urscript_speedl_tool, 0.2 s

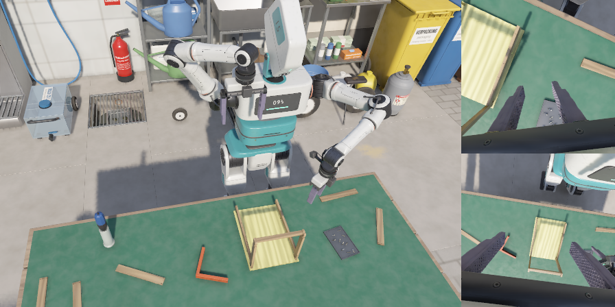R 77 842 1026, 0 100 0, 97 0 24, 128. L 414 1210 957, -7 100 5, 70 1 71, 54. Base. Camera 1395, 3 71 71, 100 -4 0

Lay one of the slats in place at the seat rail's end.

speedl(in_tool([0.000, 0.000, 0.000, 0.00, 0.00, 0.00]), a=5) # right
rq_move(0) # right
speedl(in_tool([-0.018, 0.189, -0.020, 0.08, 0.00, -0.87]), a=5) # left
rq_move(147) # left
set_base([0.000, 0.000, 0.00])
